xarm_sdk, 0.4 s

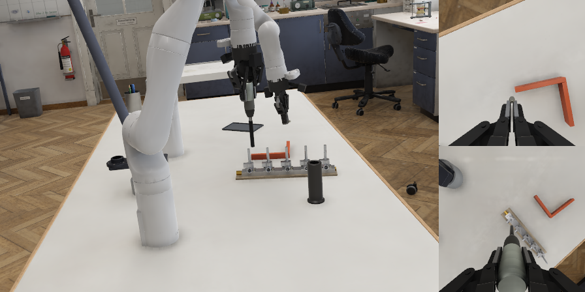R 339 16 276, 0 0 -100, 77 64 0, 32. L 485 291 108, 11 -5 -99, -39 -92 0, 3. Camera 217 -1520 623, 1 95 -31, 99 -4 -10
right.set_servo_cartesian([338.7, 16.3, 276.4, 179.8, 0.1, 129.7])
right.set_gripper_position(318)
left.set_servo_cartesian([485.1, 291.4, 107.8, 179.8, -6.9, -22.8])
left.set_gripper_position(26)

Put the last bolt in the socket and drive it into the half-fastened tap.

right.set_servo_cartesian([379.7, 22.6, 312.9, 174.5, -4.9, 129.3])
right.set_gripper_position(220)
left.set_servo_cartesian([500.5, 249.1, 112.6, 179.5, -12.0, -49.7])
left.set_gripper_position(0)
